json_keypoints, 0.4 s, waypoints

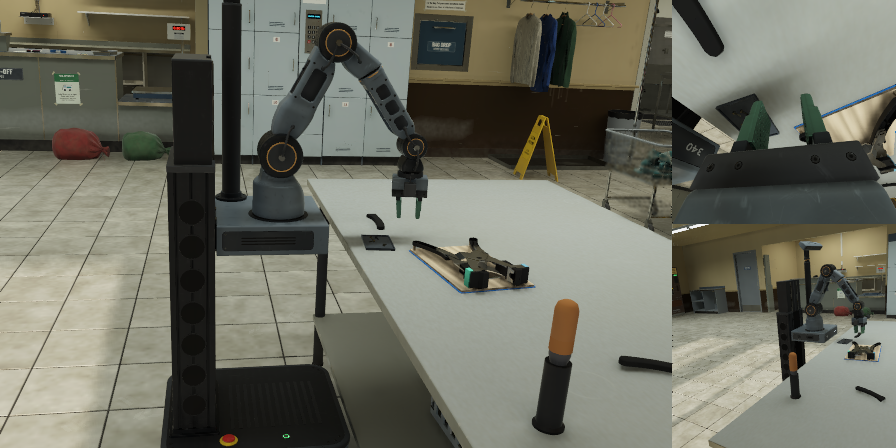R 417 -8 73, 3 -1 -100, 96 -26 3, 40. Base. Camera -130 -1702 567, 19 94 -29, 98 -18 5
{"arm": {"points": [413.7, -6.3, 193.2, 387.8, 0.1, 72.4, 445.9, -15.7, 74.2]}, "base": [0.0, 0.0, 0.000]}

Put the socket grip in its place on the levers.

{"arm": {"points": [368.3, 128.7, 164.3, 341.3, 131.1, 43.6, 401.3, 126.2, 45.1]}, "base": [-0.1, 0.0, 0.000]}
